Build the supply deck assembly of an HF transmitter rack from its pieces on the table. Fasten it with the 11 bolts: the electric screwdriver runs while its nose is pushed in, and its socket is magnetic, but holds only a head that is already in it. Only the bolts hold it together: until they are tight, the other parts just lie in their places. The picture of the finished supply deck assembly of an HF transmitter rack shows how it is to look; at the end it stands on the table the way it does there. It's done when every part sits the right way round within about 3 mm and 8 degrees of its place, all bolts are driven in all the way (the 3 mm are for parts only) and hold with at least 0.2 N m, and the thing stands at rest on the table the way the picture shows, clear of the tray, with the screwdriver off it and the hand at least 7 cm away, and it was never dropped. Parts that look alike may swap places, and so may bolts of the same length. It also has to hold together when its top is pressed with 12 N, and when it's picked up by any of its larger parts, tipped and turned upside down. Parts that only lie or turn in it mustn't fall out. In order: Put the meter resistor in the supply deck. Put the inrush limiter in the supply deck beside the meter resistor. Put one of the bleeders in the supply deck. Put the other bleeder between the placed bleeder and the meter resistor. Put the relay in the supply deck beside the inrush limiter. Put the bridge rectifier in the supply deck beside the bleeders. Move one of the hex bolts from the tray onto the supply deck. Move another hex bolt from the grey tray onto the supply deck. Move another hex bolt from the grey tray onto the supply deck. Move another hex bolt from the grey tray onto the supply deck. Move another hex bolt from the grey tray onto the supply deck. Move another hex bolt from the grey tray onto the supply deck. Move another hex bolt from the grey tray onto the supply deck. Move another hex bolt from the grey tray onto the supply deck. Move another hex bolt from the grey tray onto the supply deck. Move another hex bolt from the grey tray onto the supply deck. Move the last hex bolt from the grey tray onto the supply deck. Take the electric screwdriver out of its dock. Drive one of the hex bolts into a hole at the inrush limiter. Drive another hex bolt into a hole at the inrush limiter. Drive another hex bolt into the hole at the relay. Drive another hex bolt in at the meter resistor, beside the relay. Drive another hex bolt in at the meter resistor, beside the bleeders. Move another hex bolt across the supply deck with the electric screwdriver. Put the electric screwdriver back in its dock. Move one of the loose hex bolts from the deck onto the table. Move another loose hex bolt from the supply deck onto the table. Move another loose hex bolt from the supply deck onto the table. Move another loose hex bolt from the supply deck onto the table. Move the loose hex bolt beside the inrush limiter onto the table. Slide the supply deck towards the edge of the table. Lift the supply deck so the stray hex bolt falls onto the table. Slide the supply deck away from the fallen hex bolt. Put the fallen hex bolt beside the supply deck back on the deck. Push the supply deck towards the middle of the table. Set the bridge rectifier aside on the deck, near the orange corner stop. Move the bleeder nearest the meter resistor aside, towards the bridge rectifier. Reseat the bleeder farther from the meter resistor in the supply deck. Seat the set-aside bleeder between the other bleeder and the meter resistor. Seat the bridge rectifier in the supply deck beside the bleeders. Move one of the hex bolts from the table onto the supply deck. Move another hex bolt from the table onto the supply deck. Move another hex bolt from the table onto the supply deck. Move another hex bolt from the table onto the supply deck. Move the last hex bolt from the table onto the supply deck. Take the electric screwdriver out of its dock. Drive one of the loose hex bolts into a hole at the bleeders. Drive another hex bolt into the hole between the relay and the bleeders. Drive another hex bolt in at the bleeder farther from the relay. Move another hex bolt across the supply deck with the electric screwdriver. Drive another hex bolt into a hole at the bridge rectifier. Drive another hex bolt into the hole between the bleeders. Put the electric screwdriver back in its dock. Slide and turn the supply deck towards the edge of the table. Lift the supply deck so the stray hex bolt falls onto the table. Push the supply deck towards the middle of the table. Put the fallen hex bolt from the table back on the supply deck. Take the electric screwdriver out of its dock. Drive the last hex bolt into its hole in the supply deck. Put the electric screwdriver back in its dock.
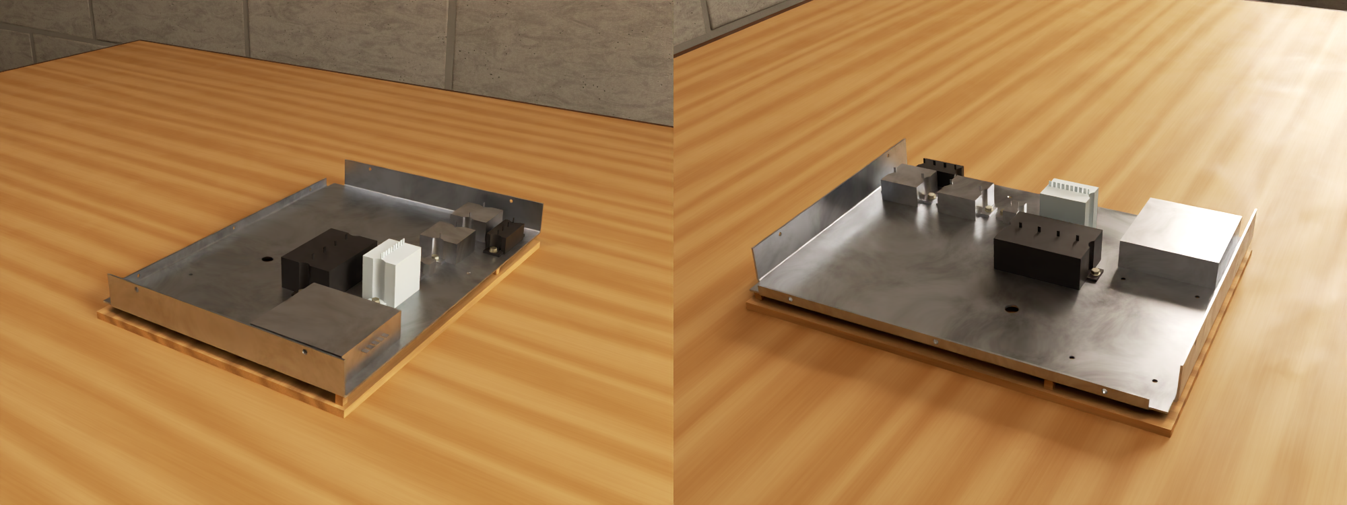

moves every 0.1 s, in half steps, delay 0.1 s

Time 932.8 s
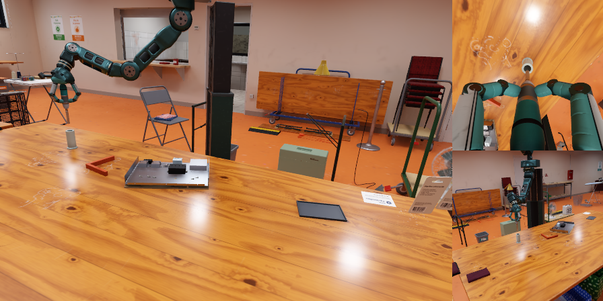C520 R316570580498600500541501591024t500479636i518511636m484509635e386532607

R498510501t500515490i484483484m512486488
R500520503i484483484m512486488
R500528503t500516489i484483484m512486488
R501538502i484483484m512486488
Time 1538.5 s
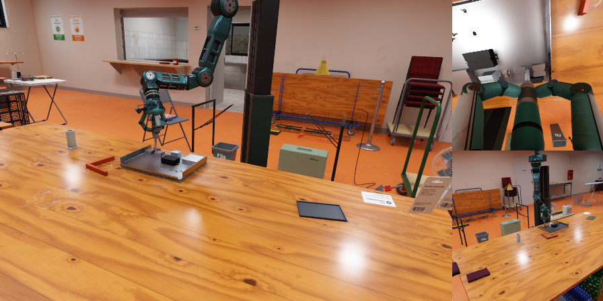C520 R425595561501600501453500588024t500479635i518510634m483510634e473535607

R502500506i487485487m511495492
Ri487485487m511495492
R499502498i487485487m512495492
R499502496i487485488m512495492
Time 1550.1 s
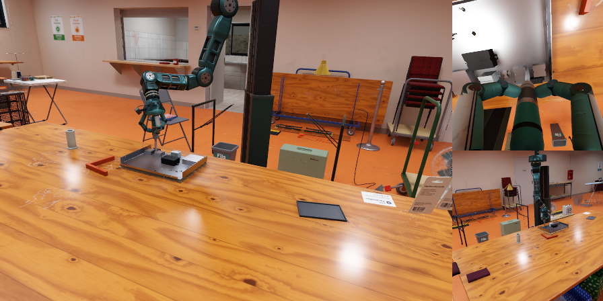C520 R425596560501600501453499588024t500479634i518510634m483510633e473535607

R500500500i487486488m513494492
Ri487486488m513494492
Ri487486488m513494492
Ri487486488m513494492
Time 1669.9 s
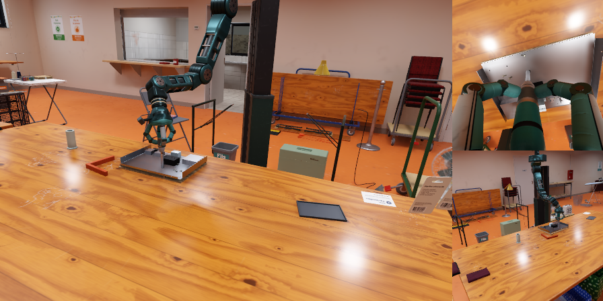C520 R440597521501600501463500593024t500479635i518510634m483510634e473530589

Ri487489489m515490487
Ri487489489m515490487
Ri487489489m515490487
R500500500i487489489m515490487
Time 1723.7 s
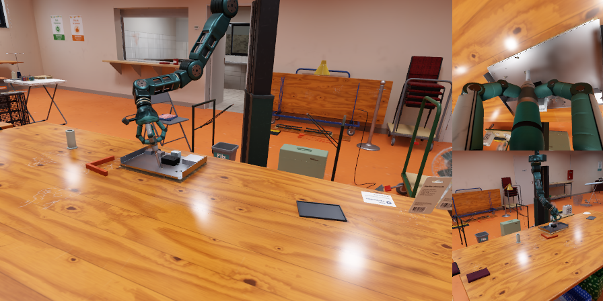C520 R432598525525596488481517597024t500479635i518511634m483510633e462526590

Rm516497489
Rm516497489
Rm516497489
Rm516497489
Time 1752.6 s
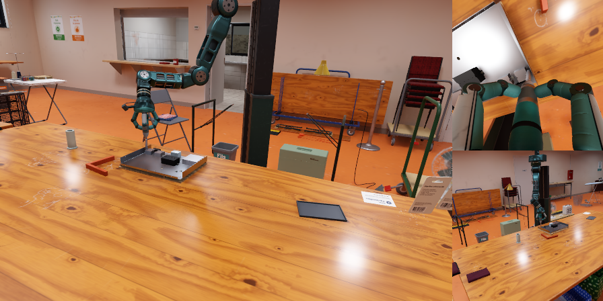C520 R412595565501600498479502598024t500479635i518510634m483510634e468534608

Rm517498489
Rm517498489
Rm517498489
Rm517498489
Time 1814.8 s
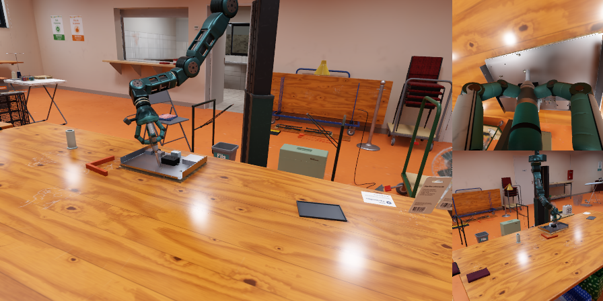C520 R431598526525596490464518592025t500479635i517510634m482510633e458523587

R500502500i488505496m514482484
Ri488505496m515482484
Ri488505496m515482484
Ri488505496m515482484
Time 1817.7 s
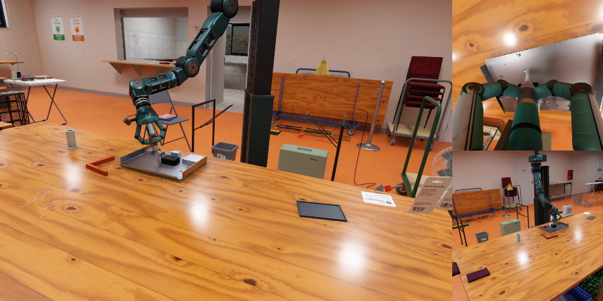C520 R431598526525596490464518592025t500479635i517510634m482510633e458522587

Ri488505496m514482484
Ri488505496m514482484
Ri488505496m515482484
Ri488505496m515482484
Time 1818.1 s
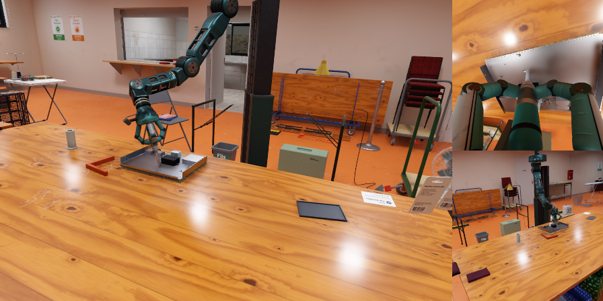C520 R431598526525596490464518592025t500479635i517510634m482510633e458522587

Ri488505496m514482484
Ri488505496m514482484
Ri488505496m515482484
Ri488505496m515482484
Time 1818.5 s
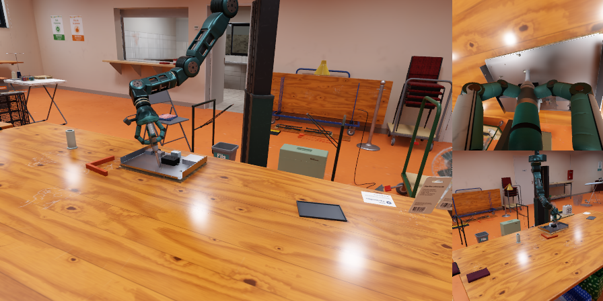C520 R431598526525596490464518592025t500479635i517510634m482510633e458522587

Ri488505496m514482484
Ri488505496m514482484
Ri488505496m514482484
Ri488505496m515482484
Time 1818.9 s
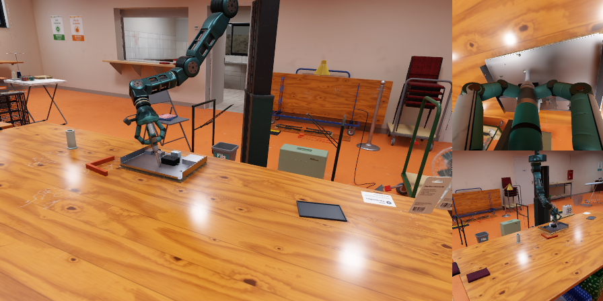C520 R431598526525596490464518592025t500479635i517510634m482510633e458522587

Ri488505496m515482484
Ri488505496m514482484
Ri488505495m514482484
Ri488505496m514482484
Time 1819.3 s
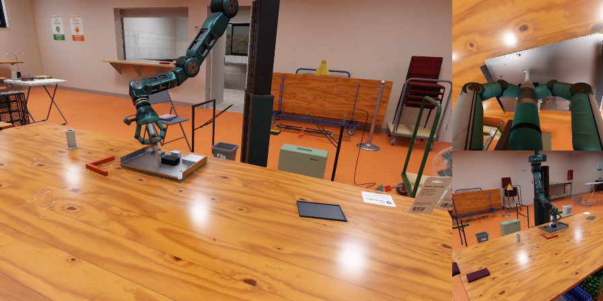C520 R431598526525596490464518592025t500479635i517510634m482510633e458522587

Ri488505496m515482484
Ri488505496m515482484
Ri488505496m514482484
Ri488505495m514482484
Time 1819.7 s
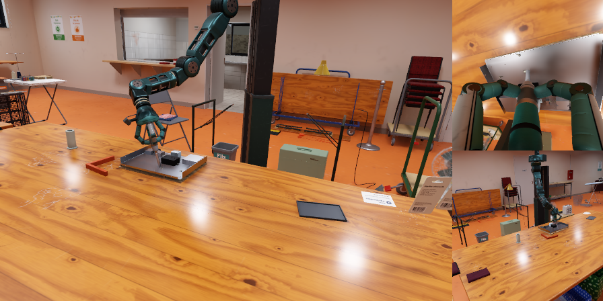C520 R431598526525596490464518592025t500479635i517510634m482510633e458522587

Ri488505496m514482484
Ri488505496m515482484
Ri488505496m515482484
Ri488505495m514482484
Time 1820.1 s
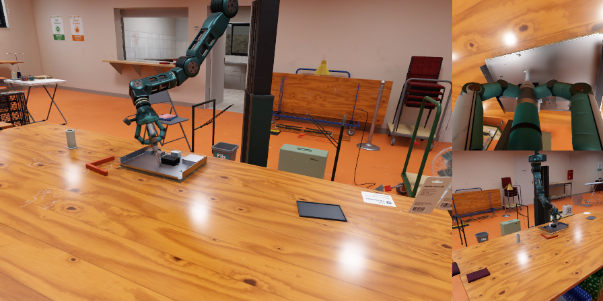C520 R431598526525596490464518592025t500479635i517510634m482510633e458522587

Ri488505495m514482484
Ri488505496m514482484
Ri488505496m514482484
Ri488505496m515482484
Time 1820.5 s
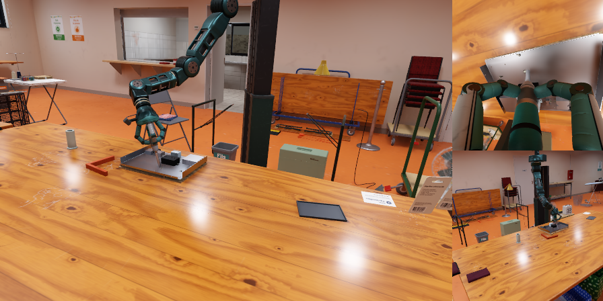C520 R431598526525596490464518592025t500479635i517510634m482510633e458522587

Ri488505496m515482484
Ri488505495m514482484
Ri488505495m514482484
Ri488505496m514482484
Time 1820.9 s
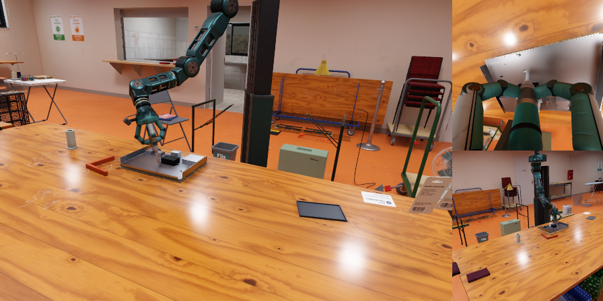C520 R431598526525596490464518592025t500479635i517510634m482510633e458522587

Ri488505496m514482484
Ri488505496m514482484
Ri488505496m515482484
Ri488505496m515482484
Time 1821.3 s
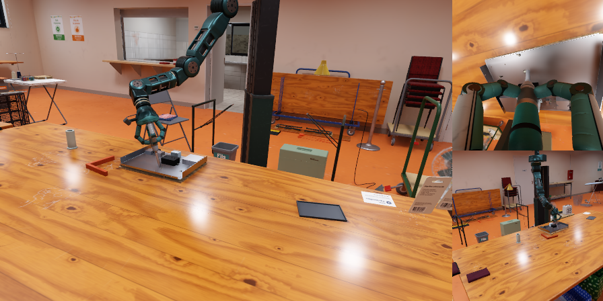C520 R431598526525596490464518592025t500479635i517510634m482510633e458522587

Ri488505495m514482484
Ri488505495m514482484
Ri488505495m514482484
Ri488505496m514482484
Ri488505496m514482484
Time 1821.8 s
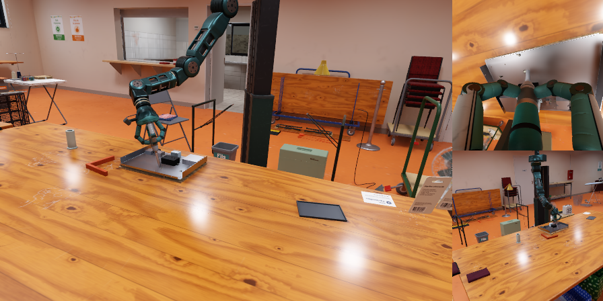C520 R431598526525596490464518592025t500479635i517510634m482510633e458522587

Ri488505496m514482484
Ri488505496m514482484
Ri488505496m514482484
Ri488505495m514482484
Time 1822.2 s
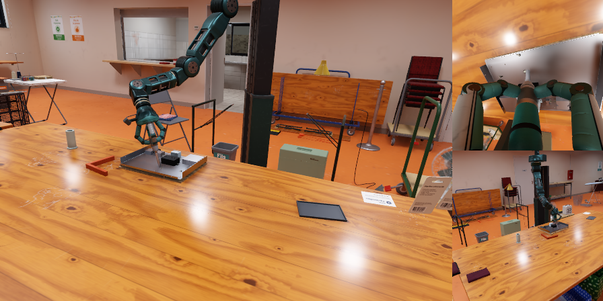C520 R431598526525596490464518592025t500479635i517510634m482510633e458522587

Ri488505495m514482484
Ri488505496m514482484
Ri488505496m514482484
Ri488505496m514482484
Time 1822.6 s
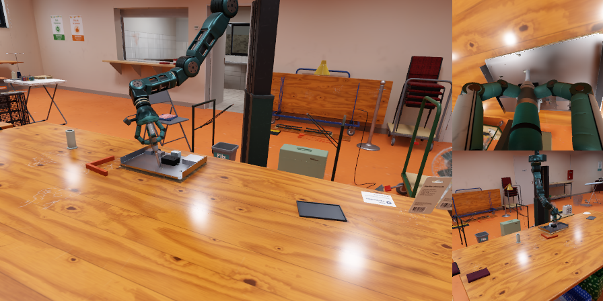C520 R431598526525596490464518592025t500479635i517510634m482510633e458522587

Ri488505495m514482484
Ri488505495m514482484
Ri488505495m514482484
Ri488505496m514482484
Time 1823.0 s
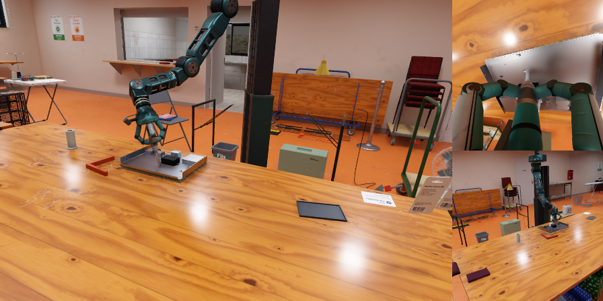C520 R431598526525596490464518592025t500479635i517510634m482510633e458522587

Ri488505496m514482484
Ri488505496m514482484
Ri488505495m514482484
Ri488505495m514482484
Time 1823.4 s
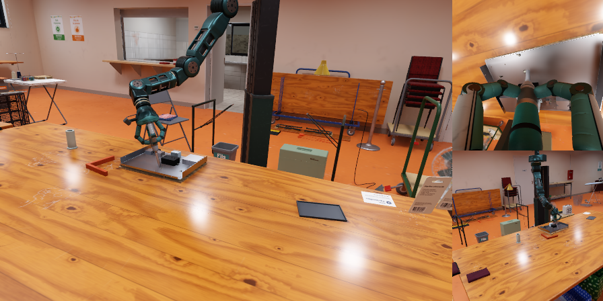C520 R431598526525596490464518592025t500479635i517510634m482510633e458522587

Ri488505495m514482484
Ri488505496m514482484
Ri488505496m514482484
Ri488505495m514482484
Ri488505495m514482484
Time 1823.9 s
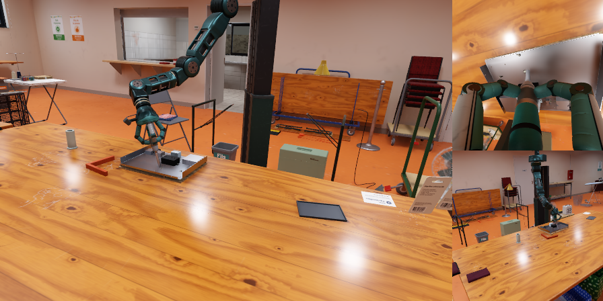C520 R431598526525596490464518592025t500479635i517510634m482510633e458522587

Ri488505495m514482484
Ri488505496m514482484
Ri488505496m514482484
Ri488505495m514482484
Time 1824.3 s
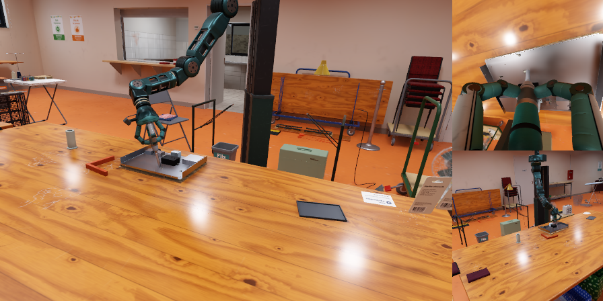C520 R431598526525596490464518592025t500479635i517510634m482510633e458522587

Ri488505495m514482484
Ri488505495m514482484
Ri488505495m514482484
Ri488505496m514482484
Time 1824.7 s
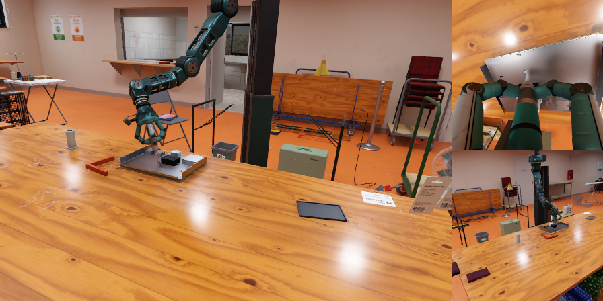C520 R432598526525596490464518592025t500479635i517510634m482510633e458522587

R500500500i488505496m514482484
R501498502i488505495m514482484
R503496500i488505496m515482484
R504496499i488505496m515482484
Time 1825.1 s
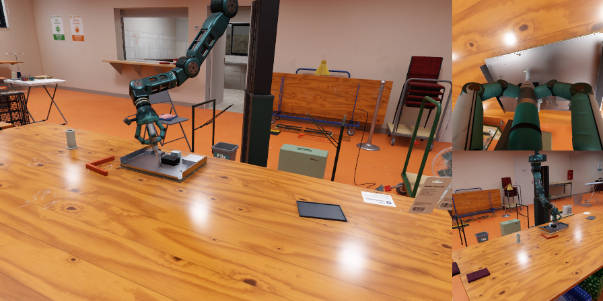C520 R432598526525596490464518592025t500479635i517510634m482510633e458523587

R503496497i488505496m515482484
Ri488505495m514482484
Ri488505495m514482484
Ri488505496m515482484
Ri488505496m515482484
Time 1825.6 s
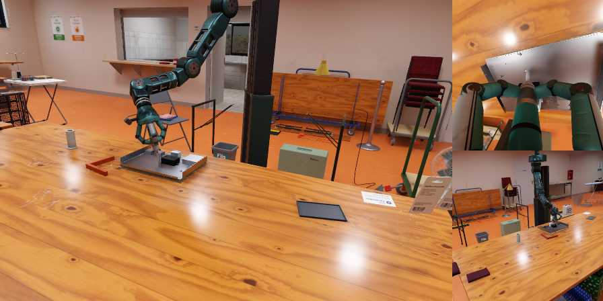C520 R432597525525596490464518592025t500479635i517510634m482510634e459523588

Ri488505496m514482484
Ri488505495m514482484
Ri488505496m515482484
Ri488505496m515482484
Ri488505496m514482484
Ri488505495m514482484
Ri488505496m515482484
Ri488505496m515482484
Ri488505496m514482484
Ri488505495m514482484
Ri488505496m515482484
Ri488505496m515482484
Ri488505496m514482484
Ri488505495m514482484
Ri488505496m515482484
Ri488505496m515482484
Ri488505496m514482484
Ri488505495m514482484
Ri488505496m515482484
Ri488505496m515482484
Ri488505496m514482484
Ri488505495m514482484
Ri488505496m515482484
Ri488505496m515482484
Ri488505496m514482484
Ri488505495m514482484
Ri488505496m515482484
Ri488505496m515482484
Ri488505496m514482484
Ri488505495m514482484
Ri488505496m515482484
Ri488505496m515482484
Ri488505496m514482484
Ri488505495m514482484
Ri488505496m515482484
Ri488505496m515482484
Ri488505496m514482484
Ri488505495m514482484
Ri488505496m515482484
Ri488505496m515482484
Ri488505496m514482484
Ri488505495m514482484
Ri488505496m515482484
Ri488505496m515482484
Ri488505496m514482484
Ri488505495m514482484
Ri488505496m515482484
Ri488505495m515482483
R503498500i488505496m514482484
R506498498i488505495m514482484
R509500498i488505496m514482484
R506500498i488505496m515482484
R504500499i488505495m515482483
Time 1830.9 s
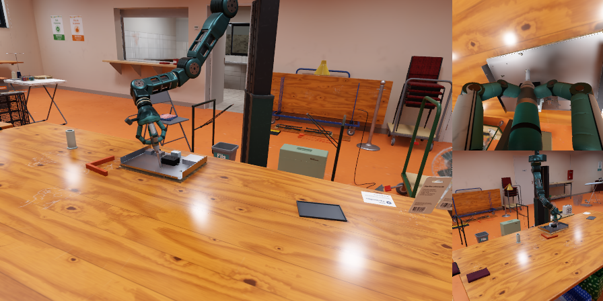C520 R433597525525596490464518592025t500479635i518510634m482510634e460524588

Ri488505495m514482484
Ri488505495m514482484
Ri488505496m514482484
Ri488505496m514482484
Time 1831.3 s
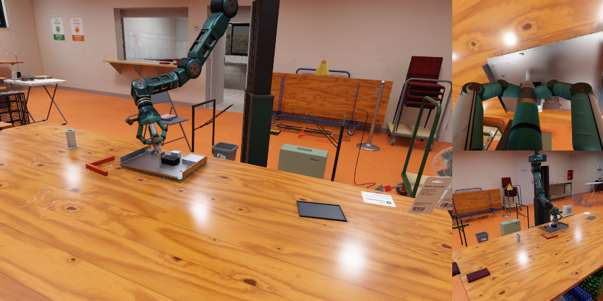C520 R434597525525596490464518592025t500479635i518510634m482510634e460524588

Ri488505496m515482484
Ri488505495m515482483
Ri488505496m515482484
Ri488505495m514482484
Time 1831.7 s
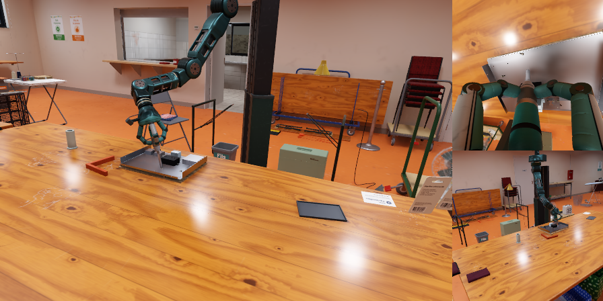C520 R434598525525596490464518592025t500479635i518510634m482510634e460524588

Ri488505496m514482484
Ri488505496m515482484
Ri488505495m515482483
Ri488505496m515482484
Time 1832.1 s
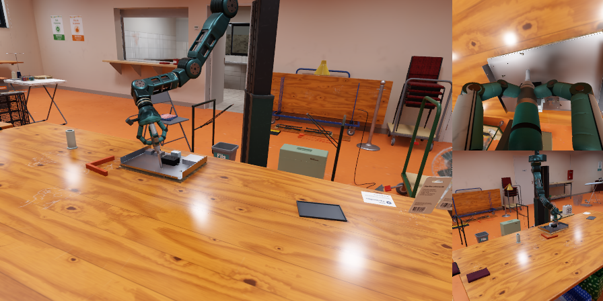C520 R434598525525596490464518592025t500479635i518510634m482510634e460524588

Ri488505495m514482484
Ri488505495m514482484
Ri488505496m515482484
Ri488505496m515482484
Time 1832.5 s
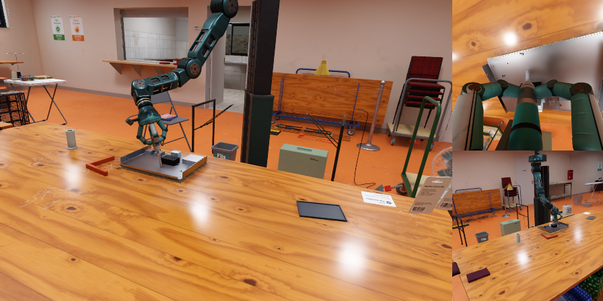C520 R434598525525596490464518592025t500479635i518510634m482510634e460524588

Ri488505496m514482484
Ri488505495m514482484
Ri488505496m515482484
Ri488505495m515482483
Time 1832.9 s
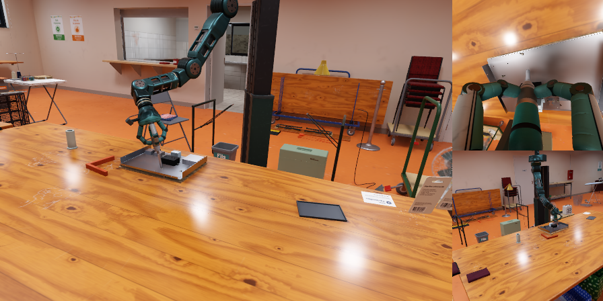C520 R434598525525596490464518592025t500479635i518510634m482510634e460524588

Ri488505496m514482484
Ri488505495m514482484
Ri488505496m514482484
Ri488505495m515482483
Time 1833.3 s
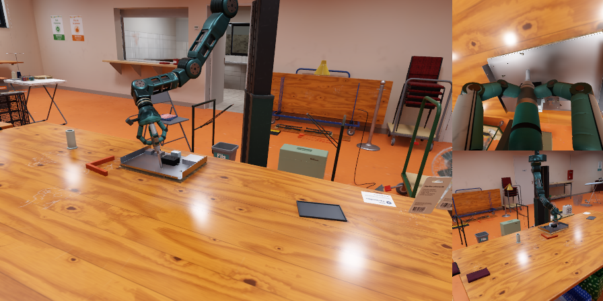C520 R434598525525596490464518592025t500479635i518510634m482510634e460524588

Ri488505495m515482483
Ri488505495m514482484
Ri488505495m514482484
Ri488505496m514482484
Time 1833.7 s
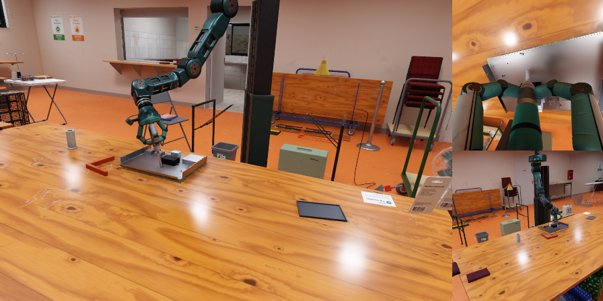C520 R434598525525596490464518592025t500479635i518510634m482510634e460524588

Ri488505496m515482484
Ri488505495m515482483
Ri488505496m514482484
Ri488505495m514482484
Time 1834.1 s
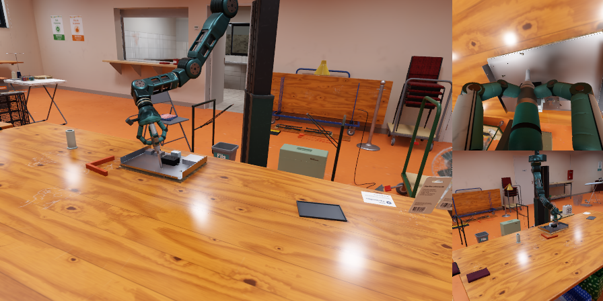C520 R434598525525596490464518592025t500479635i518510634m482510634e460524588

Ri488505496m515482484
Ri488505495m515482483
Ri488505496m514482484
Ri488505495m514482484
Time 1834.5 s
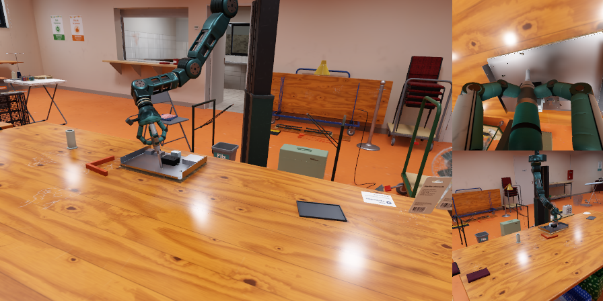C520 R434598525525596490464518592025t500479635i518510634m482510634e460524588

Ri488505496m515482484
Ri488505495m515482483
Ri488505496m515482484
R500498500i488505495m514482484
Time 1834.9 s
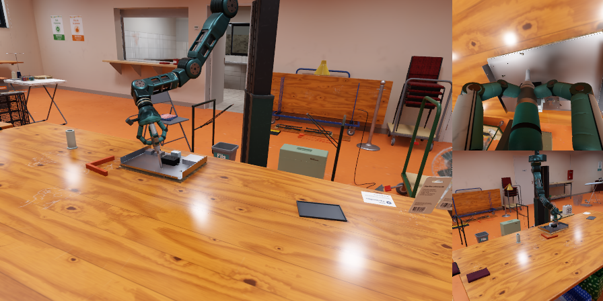C520 R434598525525596490464518592025t500479635i518510634m482510634e460524588

R502498499i488505495m514482484
R503498497i488505496m515482484
R504498499i488505496m515482484
R503498497i488505496m514482484
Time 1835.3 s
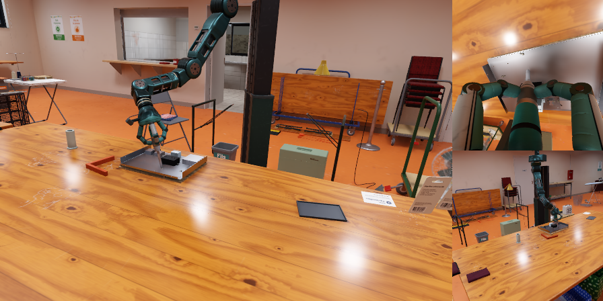C520 R434598525525596490464518592025t500479635i518510634m482510634e460524588

R503498497i488505496m514482484
R503498497i488505496m514482484
R503498497500502500500i488505496m514482484
R503498497505520496500i488505496m514482484
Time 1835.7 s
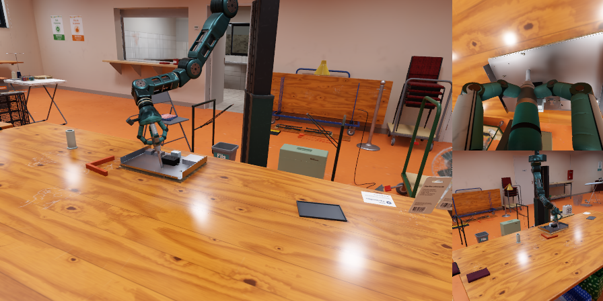C520 R435597524524597491464518592025t500479635i518510634m482510634e461524588

R502498499511544494500i488505496m514482484
R503498500513558494500i488505496m514482484
R503498500513556494500i488505495m515482483
R503500500503520497500i488505495m515482483
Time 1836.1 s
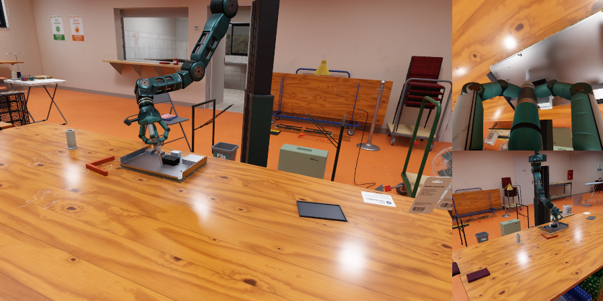C520 R435597524525596491490512599025t500479635i518510634m482510634e465528590

R500500500493474504500i488505496m515482484
R498500501487448506500i488505496m514482484
R500500500487442506500i488505496m514482484
R506498498493458511500i488505496m514482484
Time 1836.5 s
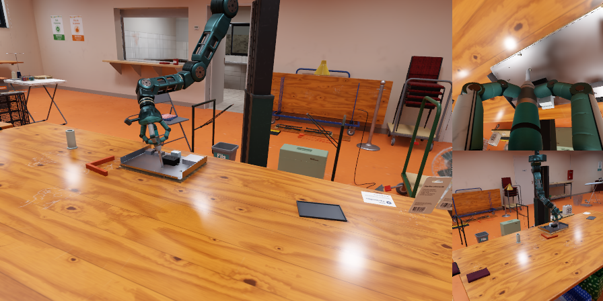C520 R435597524525596490482515597024t500479635i518510634m483510634e464527590

R515496493504482517500i488505496m515482484
R522494492508496522500i488505495m515482483
R523496494508500522500i488505496m515482484
R522498492508502522500i488505496m514482484
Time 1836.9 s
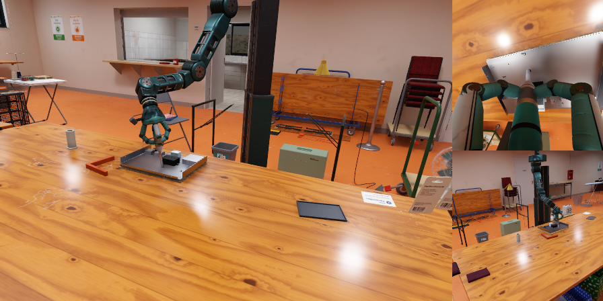C520 R437597523516599495463511592024t500479635i518510634m483510634e466527589

R518500490509502521500i488505496m514482484
R511500494506500513500i488505495m515482483
R503500497502500506500i488505495m515482483
R501500502i488505495m515482483
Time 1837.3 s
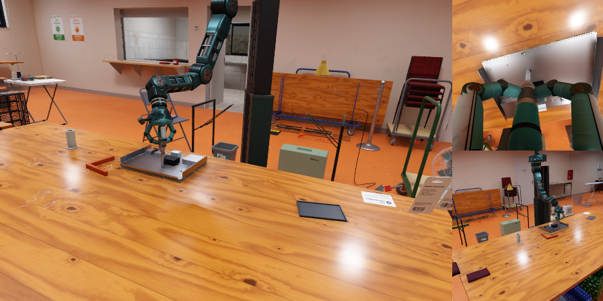C520 R441597521502600500462500593024t500479635i518510634m483510634e473530589

Ri488505496m514482484
Ri488505496m514482484
Ri488505495m515482483
Ri488505495m515482483
